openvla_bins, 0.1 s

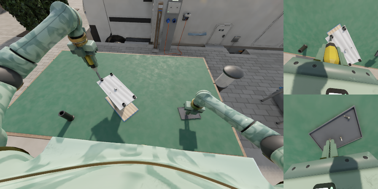R 334 133 688, -1 55 84, 98 17 -10, 2. L -272 -167 522, 0 54 84, 100 7 -5, 33. Base. Head 5 57. Camera 676, 0 -55 -84

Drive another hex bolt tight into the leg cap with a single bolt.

116 125 126 128 117 119 0 128 129 128 128 128 128 0 128 128 128 128 128
